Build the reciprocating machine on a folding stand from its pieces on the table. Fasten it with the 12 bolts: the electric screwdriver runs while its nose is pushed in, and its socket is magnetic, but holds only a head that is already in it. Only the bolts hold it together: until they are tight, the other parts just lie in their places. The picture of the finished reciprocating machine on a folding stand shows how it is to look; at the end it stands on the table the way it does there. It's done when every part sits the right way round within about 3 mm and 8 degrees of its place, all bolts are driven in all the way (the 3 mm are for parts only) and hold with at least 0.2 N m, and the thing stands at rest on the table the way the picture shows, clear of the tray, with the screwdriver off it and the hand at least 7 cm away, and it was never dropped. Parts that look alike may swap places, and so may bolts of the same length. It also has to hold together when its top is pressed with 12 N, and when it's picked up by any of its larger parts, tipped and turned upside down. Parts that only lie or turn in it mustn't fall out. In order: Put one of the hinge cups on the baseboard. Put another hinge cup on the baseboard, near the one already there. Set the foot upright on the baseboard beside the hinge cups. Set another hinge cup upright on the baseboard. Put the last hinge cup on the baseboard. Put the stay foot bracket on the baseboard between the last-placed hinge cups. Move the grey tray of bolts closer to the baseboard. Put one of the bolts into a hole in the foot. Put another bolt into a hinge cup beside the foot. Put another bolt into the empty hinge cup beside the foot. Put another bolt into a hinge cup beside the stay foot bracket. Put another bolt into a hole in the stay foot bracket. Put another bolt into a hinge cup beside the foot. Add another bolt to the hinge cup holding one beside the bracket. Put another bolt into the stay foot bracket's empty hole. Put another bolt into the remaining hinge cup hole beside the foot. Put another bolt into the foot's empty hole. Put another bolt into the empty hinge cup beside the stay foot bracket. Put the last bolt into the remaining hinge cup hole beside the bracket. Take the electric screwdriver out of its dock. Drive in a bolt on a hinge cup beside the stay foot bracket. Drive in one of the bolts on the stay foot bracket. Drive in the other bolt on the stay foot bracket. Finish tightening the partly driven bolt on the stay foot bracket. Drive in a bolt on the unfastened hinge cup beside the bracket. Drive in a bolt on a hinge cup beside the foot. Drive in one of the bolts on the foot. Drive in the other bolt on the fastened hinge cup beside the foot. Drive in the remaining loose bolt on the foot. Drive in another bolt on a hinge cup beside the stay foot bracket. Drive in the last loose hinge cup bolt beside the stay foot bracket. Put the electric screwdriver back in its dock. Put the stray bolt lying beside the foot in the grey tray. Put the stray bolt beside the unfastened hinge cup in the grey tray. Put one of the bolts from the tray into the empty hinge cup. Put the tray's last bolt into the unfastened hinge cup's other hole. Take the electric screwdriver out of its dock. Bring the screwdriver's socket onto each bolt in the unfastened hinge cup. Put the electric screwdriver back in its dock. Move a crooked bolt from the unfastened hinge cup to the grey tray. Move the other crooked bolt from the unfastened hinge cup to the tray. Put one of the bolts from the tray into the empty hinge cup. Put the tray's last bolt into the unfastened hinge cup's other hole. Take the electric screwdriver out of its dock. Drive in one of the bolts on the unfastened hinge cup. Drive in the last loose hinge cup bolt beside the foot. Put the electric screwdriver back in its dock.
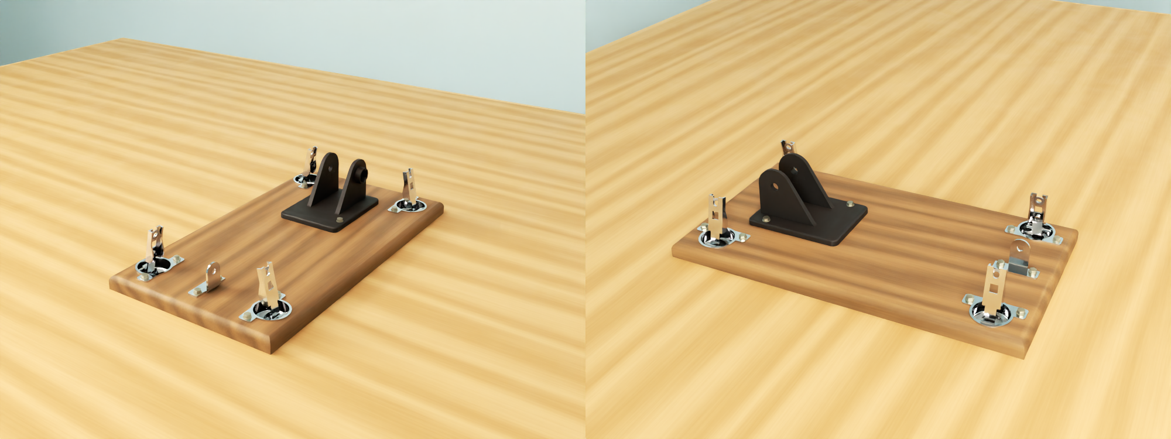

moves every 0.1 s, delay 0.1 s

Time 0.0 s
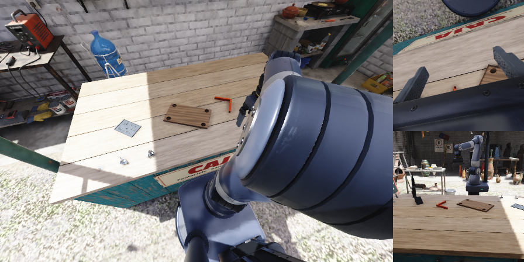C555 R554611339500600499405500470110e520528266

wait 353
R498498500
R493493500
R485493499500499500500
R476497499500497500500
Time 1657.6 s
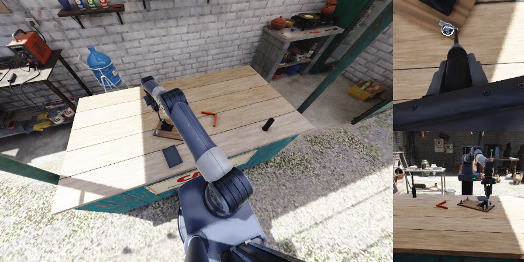C556 R422674413491599513418500443032e475590340

R501503499
R501504499
hold
hold
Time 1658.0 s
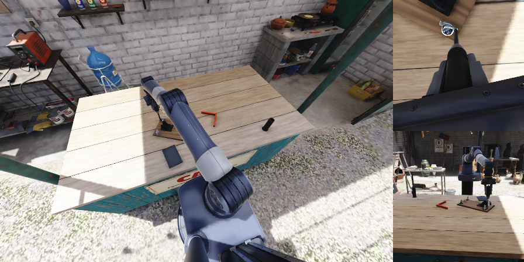C556 R422674413491599513418500443032e475591340

hold
hold
hold
hold
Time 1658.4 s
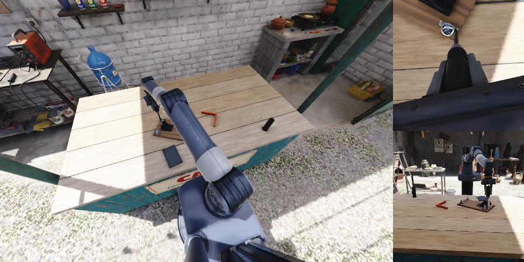C556 R422674413491599513418500443032e475591340

R501504499
hold
hold
hold
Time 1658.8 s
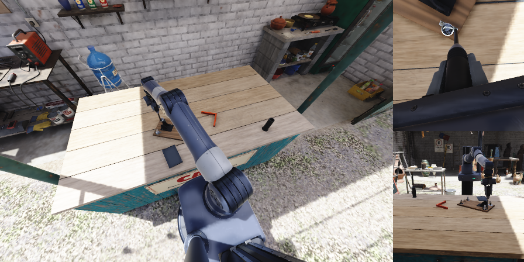C556 R422674413491599513418500443032e475591340

R502503500
hold
hold
hold
R501504499
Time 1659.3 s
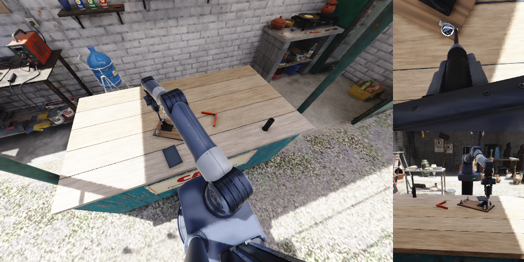C556 R422674413491599513418500443032e475591340

hold
hold
R502504500
hold
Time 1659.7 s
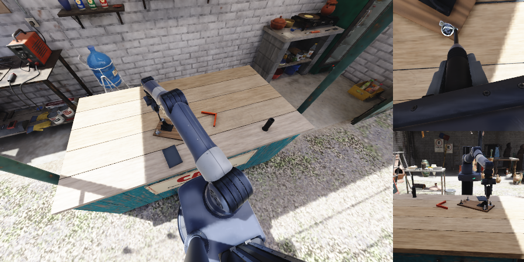C556 R422674413491599513418500443032e475591340

hold
hold
hold
hold
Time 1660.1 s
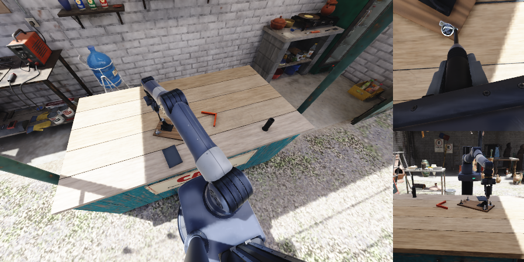C556 R422674413491599513418500443032e475591340

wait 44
R501503499
R500500498501500499500
R499498496503500497500
R496500493505500495500
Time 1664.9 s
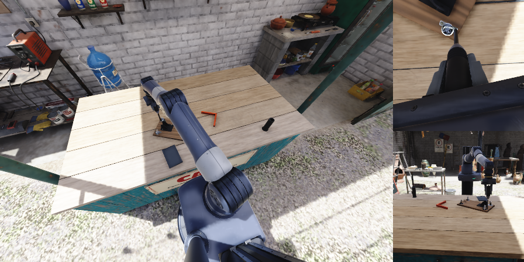C556 R422674413492599514417501444032e475591340

R494501491507500494500
R493502489509500493500
R492502488510500492500
R491503487510500491500
